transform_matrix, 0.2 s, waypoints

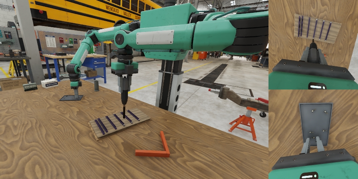R 495 -480 785, 0 1 -100, -54 -84 0, 22. L 509 45 975, 1 0 -100, -96 28 -1, 30. Base. Camera 887 406 1155, -74 -59 -33, -64 77 4
right matrix: 0.842 -0.539 -0.003 0.495 -0.539 -0.842 0.007 -0.480 -0.006 -0.004 -1.000 0.785; gripper: 0.022
left matrix: -0.283 -0.959 0.006 0.509 -0.959 0.283 -0.002 0.045 0.001 -0.006 -1.000 0.975; gripper: 0.030
base: 0.000 0.000 0.000

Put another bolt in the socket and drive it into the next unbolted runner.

right matrix: 0.704 -0.710 0.003 0.496 -0.710 -0.704 0.009 -0.477 -0.004 -0.008 -1.000 0.791
left matrix: -0.283 -0.959 0.006 0.509 -0.959 0.283 -0.003 0.045 0.001 -0.007 -1.000 0.976; gripper: 0.020
